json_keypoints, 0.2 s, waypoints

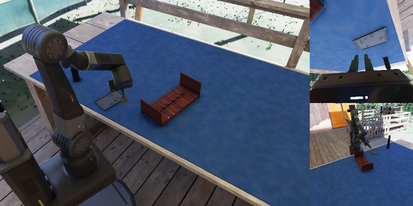R 388 168 115, 20 59 -78, -95 32 0, 17. Base. Camera -75 -755 958, 44 59 -68, 79 -61 -2
{"arm": {"points": [364.6, 97.4, 208.8, 405.9, 162.5, 114.9, 370.9, 174.2, 114.9]}, "base": [0.0, 0.0, 0.000]}

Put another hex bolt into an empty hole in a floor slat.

{"arm": {"points": [349.5, 106.6, 165.4, 394.2, 182.8, 82.0, 359.1, 194.4, 82.0]}, "base": [0.0, -0.1, 0.000]}
